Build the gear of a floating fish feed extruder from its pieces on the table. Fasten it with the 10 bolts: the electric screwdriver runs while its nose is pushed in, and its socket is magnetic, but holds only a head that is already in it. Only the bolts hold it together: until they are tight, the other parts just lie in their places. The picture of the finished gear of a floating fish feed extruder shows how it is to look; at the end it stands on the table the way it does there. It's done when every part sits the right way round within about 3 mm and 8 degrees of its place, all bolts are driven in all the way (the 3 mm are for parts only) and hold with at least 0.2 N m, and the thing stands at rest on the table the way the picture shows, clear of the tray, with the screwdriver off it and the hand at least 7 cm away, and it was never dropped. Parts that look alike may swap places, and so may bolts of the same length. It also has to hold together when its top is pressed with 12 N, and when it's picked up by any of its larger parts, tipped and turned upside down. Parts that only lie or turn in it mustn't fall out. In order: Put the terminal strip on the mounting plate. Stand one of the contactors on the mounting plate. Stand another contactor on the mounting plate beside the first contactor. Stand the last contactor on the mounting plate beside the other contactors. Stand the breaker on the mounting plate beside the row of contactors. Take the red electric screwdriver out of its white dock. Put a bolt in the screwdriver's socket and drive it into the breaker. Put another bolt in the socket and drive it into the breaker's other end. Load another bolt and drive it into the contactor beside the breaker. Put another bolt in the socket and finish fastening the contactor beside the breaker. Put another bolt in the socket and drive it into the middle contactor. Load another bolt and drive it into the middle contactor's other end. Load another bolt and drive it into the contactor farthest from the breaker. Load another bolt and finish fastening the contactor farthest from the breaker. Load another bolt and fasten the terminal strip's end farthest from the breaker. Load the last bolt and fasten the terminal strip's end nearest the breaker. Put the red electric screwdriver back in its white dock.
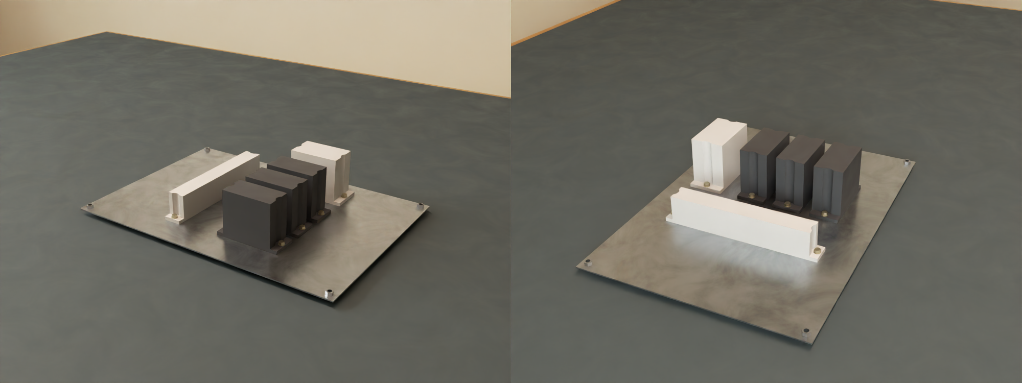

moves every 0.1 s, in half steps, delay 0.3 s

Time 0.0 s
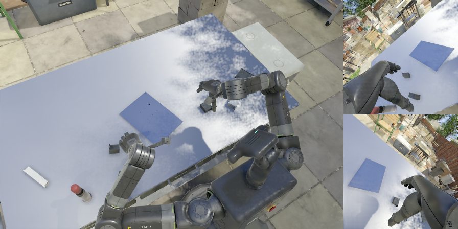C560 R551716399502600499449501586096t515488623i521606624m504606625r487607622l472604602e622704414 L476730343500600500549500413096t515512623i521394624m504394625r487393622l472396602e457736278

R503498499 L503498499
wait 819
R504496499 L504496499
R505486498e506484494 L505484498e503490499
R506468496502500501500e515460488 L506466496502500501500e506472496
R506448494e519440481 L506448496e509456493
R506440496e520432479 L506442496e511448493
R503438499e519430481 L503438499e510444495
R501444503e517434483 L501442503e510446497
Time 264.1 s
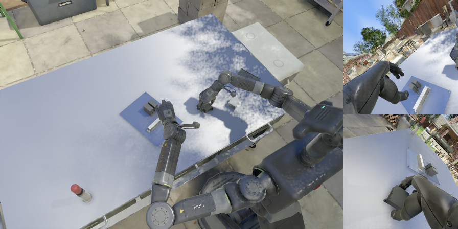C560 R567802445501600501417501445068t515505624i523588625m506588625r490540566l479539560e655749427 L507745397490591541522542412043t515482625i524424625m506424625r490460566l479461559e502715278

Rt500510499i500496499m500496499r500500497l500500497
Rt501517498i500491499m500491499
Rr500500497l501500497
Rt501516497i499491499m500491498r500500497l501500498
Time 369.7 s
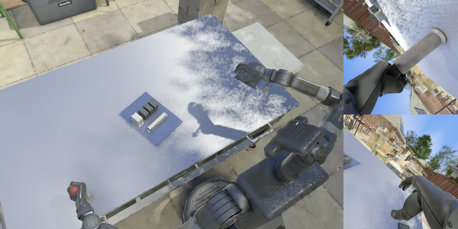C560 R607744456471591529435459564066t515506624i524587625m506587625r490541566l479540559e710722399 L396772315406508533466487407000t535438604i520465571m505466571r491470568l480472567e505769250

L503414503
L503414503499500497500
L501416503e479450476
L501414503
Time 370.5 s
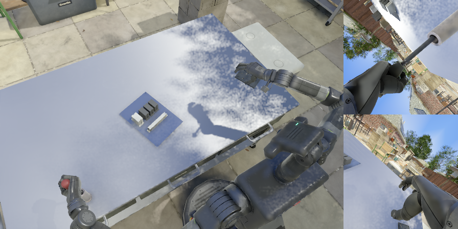C560 R607743455471591530435459564066t515506624i524587625m506587625r490541566l479540559e710722399 L396744315406509534465486407000t535439604i520465571m505466571r491470568l479472566e498754242

L576490573500508500500
L579496578500510500500
L580498579501510498500m499490482e496484492
L579498578499508497500
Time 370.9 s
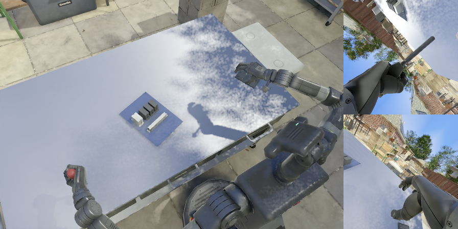C560 R607743455471591530435459563066t515506624i524587625m506587625r490541566l479540559e710721399 L405735324407509537463486408000t535439604i519465571m506466571r491470568l479472566e497749239

L582498582498508499500i500491485
L580494581500510500500
L580496581501510498500
L579498578501510498500e483514536
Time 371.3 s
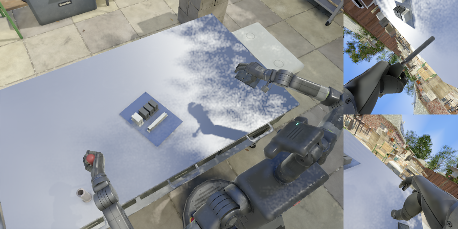C560 R607743455471591530435459564066t515506624i524587625m506587625r490541566l479540559e710722399 L421735340410509542457486411000t535438604i519465571m505466571r491470568l479472566e496746238

L579498578501510498500m500490483l498488480
L580498579501510498500i501491485
L580498579498508499500
L580498579498508499500e483534566
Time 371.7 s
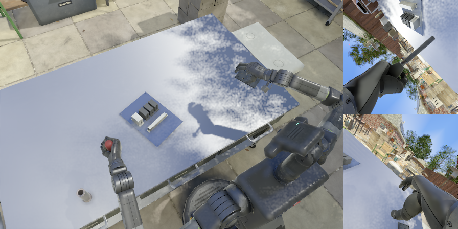C560 R607743455471591530435459564066t515506624i524587625m506587625r490541566l479540559e710722399 L437735356412509547452486413000t535438604i519465571m505466571r491470568l479472566e493747243

L581498577500510500500
L583498578501510498500
L581498577501510498500r499490479
L579496578501510498500l498487480e501542594
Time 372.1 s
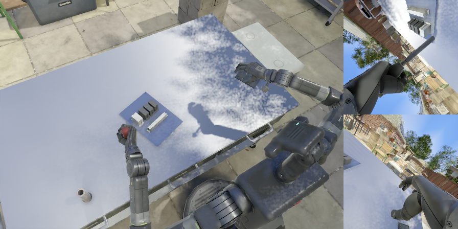C560 R607743455471591530435459564066t515506624i524587625m506587625r490541566l479540559e710721399 L452735371415509552448486416000t535439604i520465571m506466571r491471568l479472566e490752254

L577498576498510499500
L579500576498510499500
L580498575500510500500
L578498574501510498500e528530597
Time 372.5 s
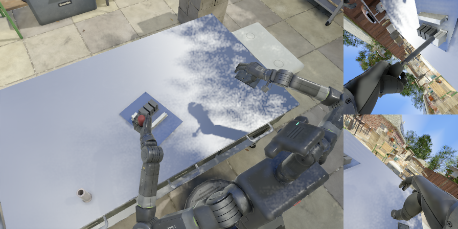C560 R607744456471591530435459564066t515506624i524587625m506587625r490541566l479540559e710721399 L468735387418509557443486419000t535438604i520465571m506466571r491471568l479472566e489761271

L570496567501508498500
L557496556499508497500l498487481
L537496534r499490480
L516496514
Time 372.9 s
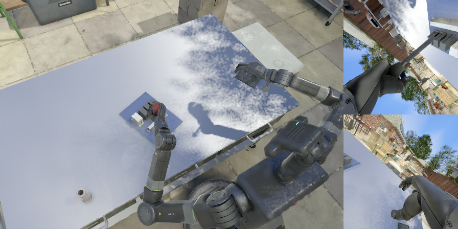C560 R607744456471591530435459564066t515506624i524587625m506587625r490541566l479540559e710722399 L484735402422509562438486423000t535438604i520465571m506466571r491471568l479472566e493767290

Lm499489484
L499498496
hold
hold
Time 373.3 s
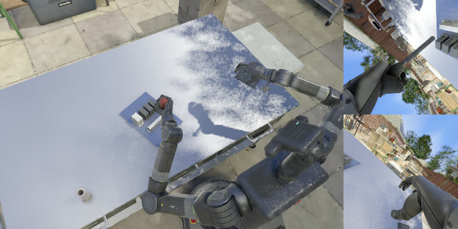C560 R607744456471591529435459564066t515506624i524587625m506587625r490541566l479540559e710721399 L490735409423509563436486425000t535438604i520465571m506466571r491471568l479472566e497769301

hold
B500495500
B500483500
B500470500
B500458501
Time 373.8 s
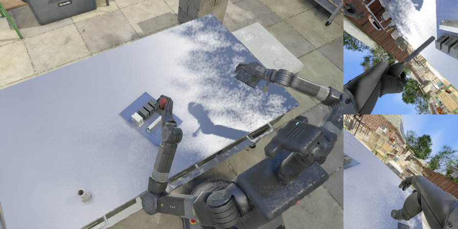C560 R607744456471591529435459564066t515506624i524587625m506587625r490541566l479540559e710722399 L490735409423509564436486425000t535438604i520465571m505466571r491471568l479472566e497769301

B500449501
B500445501
Li501491486 B500444500
Ll499487482 B500448500
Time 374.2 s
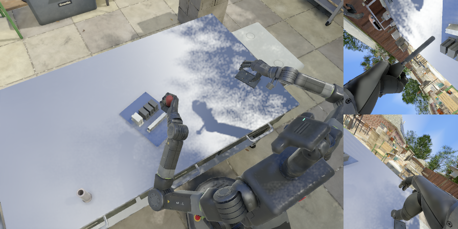C560 R616743461471591530435459563066t515506624i524587625m506587625r490541566l479540559e720721404 L499735414424509564436486425000t535438604i520465571m505466571r491471568l479472566e507769306

B500456500
B501466501
Lr499490481 B501478501
Ll498488482
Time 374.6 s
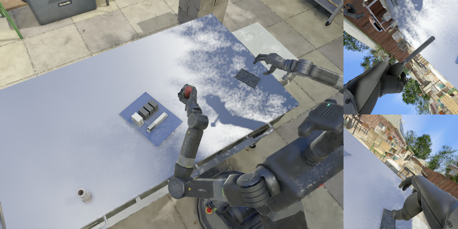C560 R638744474471591529435459564066t515506624i524587625m506587625r490541566l479540559e740721417 L521735426423509564436486425000t535438604i520465571m505466571r491470568l479472566e527769318

Lm500489484
hold
hold
hold
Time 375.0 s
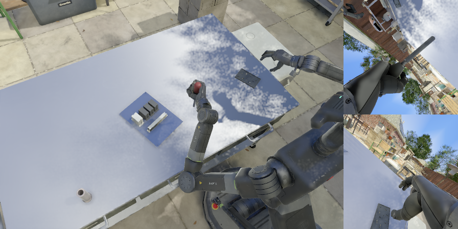C560 R646744479471591529435459563066t515506624i524587625m506587625r490541566l479540559e748722423 L530735432423509563436486424000t535438604i520465571m505466571r491470568l479472566e536769322

hold
hold
hold
hold
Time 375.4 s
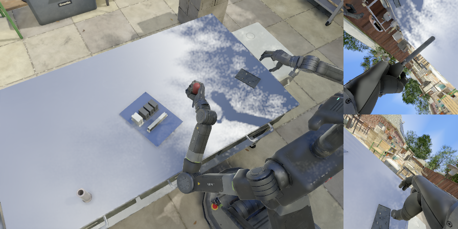C560 R645744478471591529434459563066t515506624i524587625m506587625r490541566l479540559e748721422 L528735431423509563436486424000t535438604i520465571m505466571r491470568l479472566e535769323

hold
hold
hold
hold
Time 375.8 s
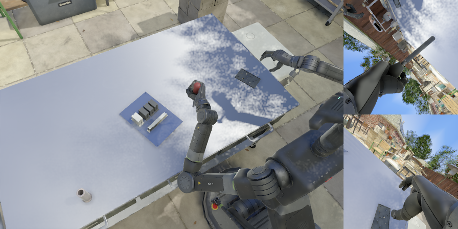C560 R645744479471591529435459563066t515506624i524587625m506587625r490541566l479540559e748721422 L529735431423509563436486424000t535438604i520465571m505466571r491470568l479472566e536769323

hold
hold
Li501492485
Ll498488481
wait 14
Li500492485
hold
hold
hold
Lr499490482
hold
hold
hold
hold
hold
Rt500499500i499502500m500497499
Rt500494501i497508501m499480492
Rt500487500i494513500m499463475 Li501492485
Rt500485498i493514498m500463460
Rt501488498i498510498m498479461
Ri498507498
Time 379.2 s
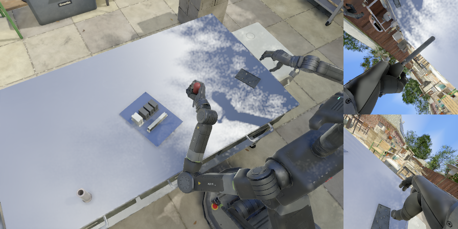C560 R645744479471591529434459563066t515504625i522591626m506580623r490541566l479540559e748721422 L529735431423509563436486424000t535438604i519465571m506466571r491470568l479472566e535769323

Rt500497499i498502499m501498493
Rm501499496
Lr499490481
hold
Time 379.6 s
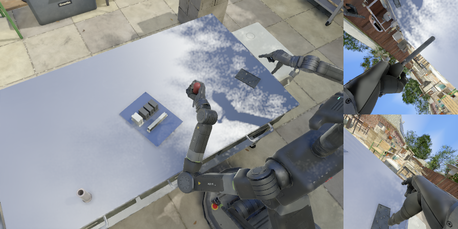C560 R645744479471591529435459563072t515488623i518606624m505544578r490541566l479540559e748721422 L529735431423509563436486424000t535438604i520465571m506466571r491470568l479472566e535769323

hold
hold
hold
hold
R503506503498506499500t500511502i499489502
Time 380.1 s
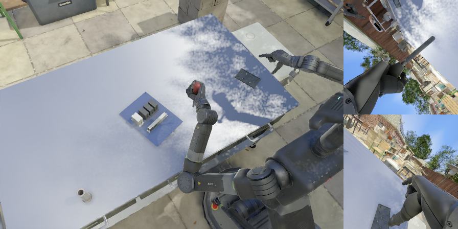C560 R645744479471591529434459563072t515487623i516605624m506543574r490541566l479540559e748721422 L529735431423509563436486424000t535438604i520465571m506466571r491470568l479472566e535769323

R509526516491518497500t500516502i499483500
R514548532484532492500t500516498i500484496
R520568547476542490500t500512492i500488489
R522578552474550489500t500512484i501489484
R525582555473554486500t501509486i501490488
R525584555473554486500t501510490i502490494
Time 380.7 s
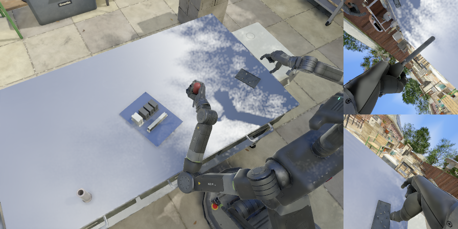C560 R647749482476593527441464573048t515502624i515588623m506543574r490541566l479540559e746723424 L529735431423509563436486424000t535438604i520465571m506466571r491470568l479472566e535769323

R526584558473554486500t501512496i501490499
R524578553475550487500i501488500
R522566546478544490500t501510500i500495500e442518526
R515544531486530493500t501506500i501495500 Lr498490481
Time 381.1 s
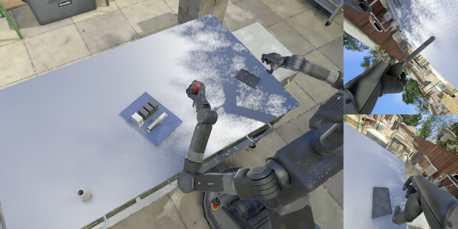C560 R652765492491599514468484594028t516516608i516575608m506543574r490541566l479540559e737730430 L529735431423509563436486424000t535438604i520465571m506466571r491470568l479472566e535769323

R509520516493516495500t501504500i501497500
Rt500500499i500497499
Rt500503497i501491496m500500498r500500498l500500499 Lr499490481
Rt501511494i503485492m500500497r500500497l500500497
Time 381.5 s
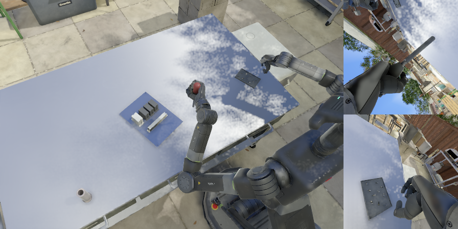C560 R657779501500600500497500600010t517529607i517565608m506543574r490541566l479540559e726734435 L529735431423509563436486424000t535438604i520465571m506466571r491470568l479472566e536769323

R499498497t502516493i504484491m500500497r500500497
Rt500499503i498507504m500501502r500500502l500500502
Rt499495503m500500502r500500502l500500502
Rt499494504m500500502r500500502
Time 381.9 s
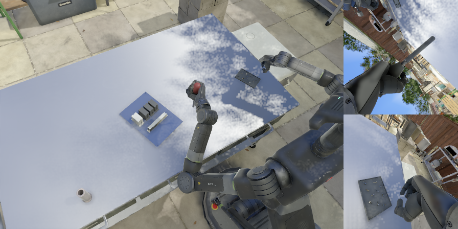C560 R657780502501600499499501600000t518534604i520555604m506543572r490541564l479540558e725734436 L529735431423509563436486424000t535438604i520465571m506466571r491470568l479472566e536769323

Rm500500501r500500501l500500501
Ri500501500
Rt500499500
hold
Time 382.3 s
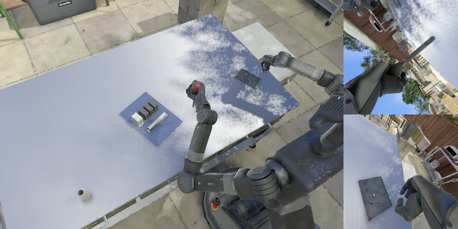C560 R657780502501600499499501600003t518534605i518561608m506543574r490540565l479540559e725734436 L529735431423509563436486424000t535438604i520465571m506466571r491470568l479472566e536769323

hold
hold
hold
hold
hold
hold
Ll499488480
hold
hold
hold
hold
hold
Lr499490481l498488481
hold
hold
hold
hold
hold
hold
hold
hold
hold
hold
Lr500490480
Lm499490484
hold
hold
hold
Lr499490480
hold
hold
hold
hold
hold
hold
hold
hold
hold
Lr498490480
Lm500490484
hold
hold
hold
hold
hold
Lr499490481
Ll499487482
hold
hold
hold
Ll498488481
hold
hold
hold
hold
hold
hold
Li501492484
hold
Lr500490480
hold
hold
hold
hold
hold
Lr499490481
hold
hold
hold
hold
hold
Lr498490480
Li500492485
Ll498488482
hold
hold
hold
Li501492485
hold
Lr499490481
hold
hold
Ll498488481
hold
hold
hold
hold
hold
hold
Lr500490480
hold
hold
hold
hold
hold
Lr499490481
hold
hold
hold
hold
hold
hold
hold
Lr498490480l499488481
hold
hold
hold
Ll498488481
hold
hold
hold
Lr499490481
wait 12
Lr500490481
hold
hold
hold
hold
hold
Lr499490480
hold
hold
hold
hold
hold
hold
Lr498490481
hold
hold
hold
hold
Li501491486
hold
hold
Lr499490481
hold
hold
hold
hold
hold
hold
hold
Li501492485
hold
hold
hold
hold
Lr500490480
Ll499488480
hold
hold
hold
Lr499490481l498488481
hold
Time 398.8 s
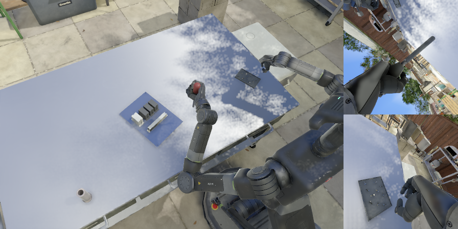C560 R657780502501600499499501600005t517532606i518562608m507543574r490540566l479539560e725734436 L529735431423509563436486424000t535438604i520465571m505466571r491470568l479472566e536769323

hold
hold
hold
hold
hold
Lr498490481
hold
hold
hold
hold
hold
hold
Lr499490481
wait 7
R498498499
R486500510501488503500
R469506521501474504500
R450512535501458509500
R436518543502448511500
R437534548502446511500
R442550545503450510500
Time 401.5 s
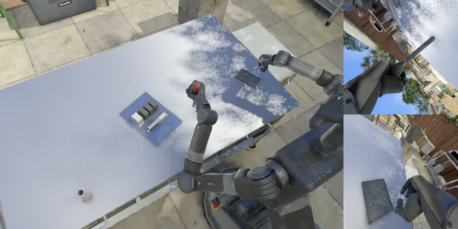C560 R653781505499600499487501599005t517532606i518562608m507543574r490540566l479539560e724735436 L529735431423509563436486424000t535438604i520465571m505466571r491470568l479472566e536769323

R459562532504464508500
R477558517502482505500
R492540504
R496514499502498501500
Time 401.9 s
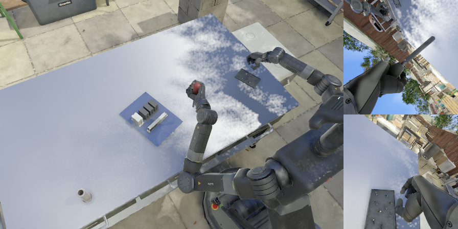C560 R641789514493600498454499589005t517532606i518562608m507543574r490540566l479539560e714738439 L529735431423509563436486424000t535438604i520465571m505466571r491470568l479472566e536769323

Lr500490481
R501498498
Ll498487482
R501498498
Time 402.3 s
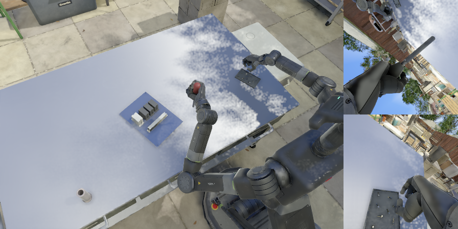C560 R639796516492600498450497586005t517532606i518562608m507543574r490540566l479539560e710742439 L529735431423509563436486424000t535438604i520465571m505466571r491470568l479472566e536769323

Lr499490481
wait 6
Li500492485
Ll498488481
Lr498490481
hold
hold
hold
hold
Li501492485r499490481
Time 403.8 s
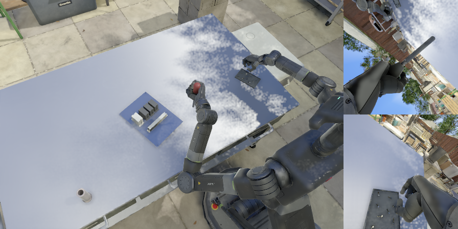C560 R639796516492600499450497586005t517532606i518562608m507543574r490540566l479539560e710742439 L529735431423509563436486424000t535438604i520465571m505466571r491470568l479472566e536769323

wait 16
Lr500490481
R499500497
R489516494
R480532491500498500500 Lr499490481
R477542488 Ll499488481
R482540492e483514500
R490534492
R498524495
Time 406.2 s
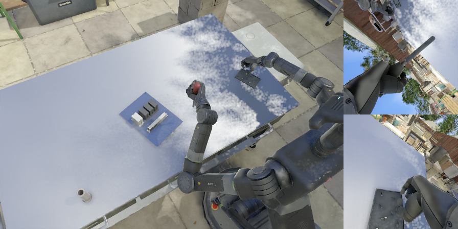C560 R637801515492600498449497586005t517532606i518562608m507543574r490540566l479539560e708744439 L529735431423509563436486424000t535438604i520465571m505466571r491470568l479472566e536769323

R501512498 Ll498488481
R501502498
hold
hold
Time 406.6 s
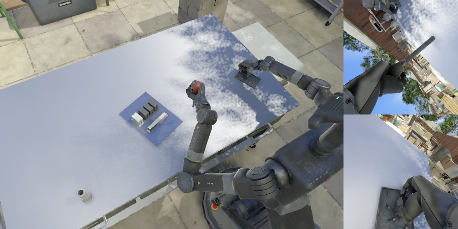C560 R635807514492600498449497586005t517532606i518562608m507543574r490540566l479539560e705746438 L529735431423509563436486424000t535438604i520465571m505466571r491470568l479472566e535770323

Li501492484
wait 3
Lr498490481
hold
hold
R501500498 Lr499490481
hold
hold
Ri499501501 Li501492485
Rt500505500i500496500
hold
Ri500495500
R501500498i500496500
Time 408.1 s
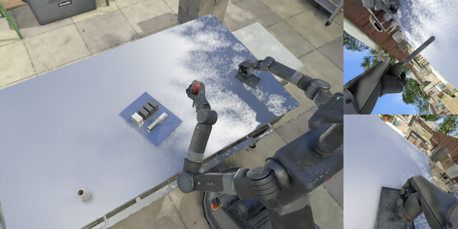C560 R635807514492600499449497586005t517532606i518561608m507543574r490540566l479539560e705747438 L529735431423509563436486424000t535438604i520465571m505466571r491470568l479472566e535770323

Rt500501500i500496500
Rt500501500i500495500
Rt500502500
R501500496500500500500t500504500i500496500
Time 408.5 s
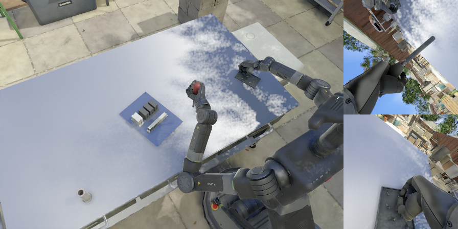C560 R635808514492600499449497586000t517537606i519557608m507543574r490540566l479539560e705747438 L529735431423509563436486424000t535438604i520465571m505466571r491470568l479472566e535770323

hold
R501502496t500502500i500499500
Rt501501499i501497498m500500499r500500499l500500499
Rt501503497i501495496m500500497r500500497l500500497 Lm499490484
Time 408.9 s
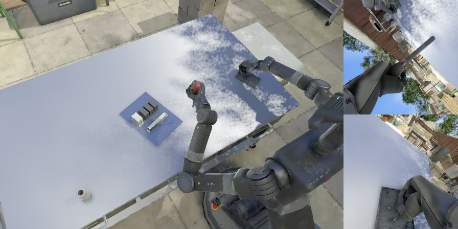C560 R635807514491600499449497586000t517539606i519553608m507543574r490540566l479539560e705747438 L529735431423509563436486424000t535438604i520465571m505466571r491470568l479472566e535770323

hold
Rt500504497i501495497m500500497r500500497l501500497
Rm500500497r500500497l501501498
Rm500500497r500500497l501501498
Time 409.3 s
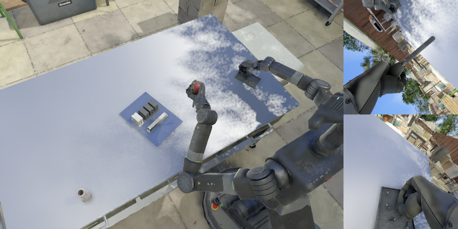C560 R635808514491600499449496586000t518540606i519553608m507543573r490540565l479540558e705747438 L529735431423509563436486424000t535438604i520465571m505466571r491470568l479472566e535770323

Rm500500497r500500497l500500498
Rm500500497r500500497l500500498
Rm500500497l500500498
Rm500500497r500501498l500501498e481556474
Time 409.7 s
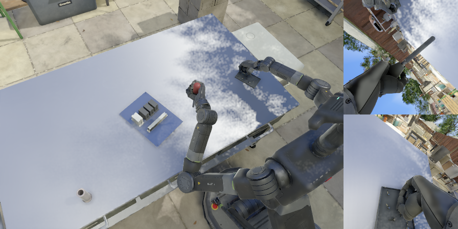C560 R635808514491600499449496586000t518540606i519552608m507544569r490540561l479540555e705747438 L529735431423509563436486424000t535438604i520465571m505466571r491470568l479472566e535770323

Rm500500497r500501498
R503496497500500500500m500501498l500501499
R502484494502498501500r499501499l500501499
R493468485506490502500m500501499
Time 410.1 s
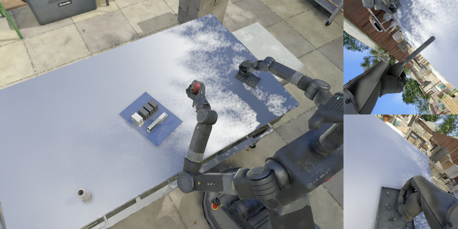C560 R634807514491600499449496586000t518540606i519552608m507544565r490541558l479541553e705749437 L529735431423509563436486424000t535438604i520465571m505466571r491470568l479472566e535770323

R477452462513476505500r499501499
R466446439521462505500r500501499 Lm500490484
R457450423527452507500 Lr500490481
R454462418529448508500
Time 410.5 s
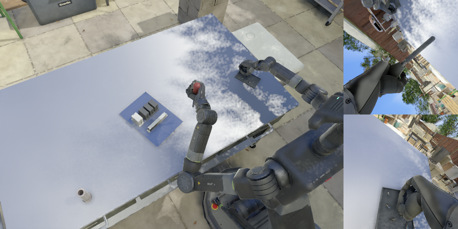C560 R634805513491600500447495584000t518540606i519552608m507545563r490542557l478542551e705753435 L529735431423509563436486424000t535438604i520465571m505466571r491470568l479472566e535769323

R452476418528446510500
R452488418528446510500r500501500 Lr499490481
R452494418528446510500
R452498418530446511500
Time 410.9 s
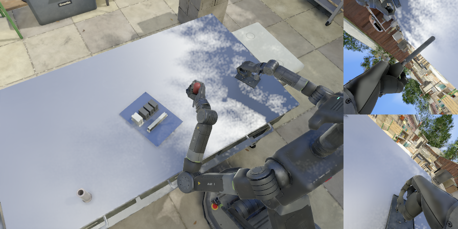C560 R626796501485598513425480563000t518540606i519552608m507545563r490542556l478542551e714754432 L529735431423509563436486424000t535438604i520465571m505466571r492470568l479472566e535769323

R454498418530446511500
R456500421530448511500
R456500421528448510500
R454502418528446510500
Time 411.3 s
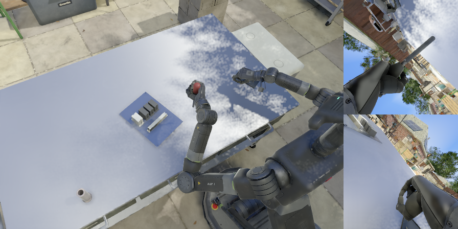C560 R616795485472593525410465527000t518540606i519552608m507545563r490543556l478542551e719755430 L529735431423509563436486424000t535438604i520465571m505466571r491470568l479472566e535769323

R454500420531446509500
R454500420531446509500
R455500423531446509500
R455500423530446511500
